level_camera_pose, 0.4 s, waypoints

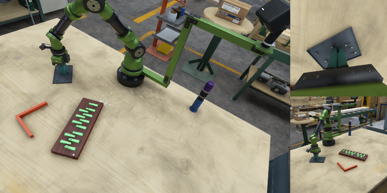R -352 685 723, 0 100 0, 5 0 100, 6. Camera 1460, 13 74 65, 98 -18 0
R412671431500600500505500600006

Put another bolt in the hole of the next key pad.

R416671429500600500505500600000
